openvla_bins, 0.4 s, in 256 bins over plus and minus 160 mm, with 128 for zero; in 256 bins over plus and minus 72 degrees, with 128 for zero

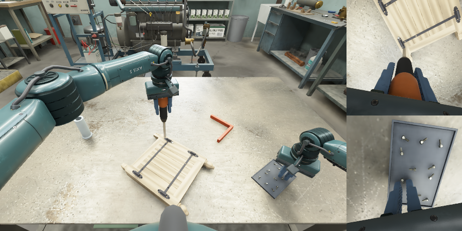R 423 228 607, 0 76 65, -80 -39 45, 10. L -39 -21 620, 0 76 65, -97 17 -19, 37. Base. Head 0 41. Camera 587, 0 -75 -66

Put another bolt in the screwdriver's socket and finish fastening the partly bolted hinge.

127 130 128 129 128 128 16 129 129 128 128 128 128 63 128 128 128 128 128
